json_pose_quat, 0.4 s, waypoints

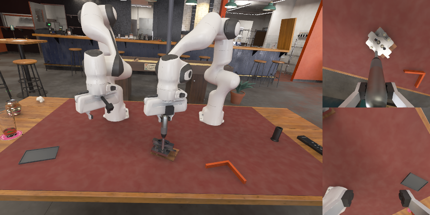R 440 -343 221, 0 0 -100, 71 -71 0, 80. L 475 -33 226, 0 1 -100, -34 94 1, 32. Camera 1167 -93 597, -91 5 -41, 3 100 6
{"right": {"position": [0.440, -0.343, 0.221], "rotation": [0.001, -0.924, -0.383, 0.002], "gripper": 0.080}, "left": {"position": [0.475, -0.033, 0.226], "rotation": [0.002, 0.173, -0.985, -0.003], "gripper": 0.032}}

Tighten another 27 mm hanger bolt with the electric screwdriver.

{"right": {"position": [0.440, -0.344, 0.221]}, "left": {"position": [0.473, -0.033, 0.220], "rotation": [-0.001, 0.174, -0.985, -0.002], "gripper": 0.000}}
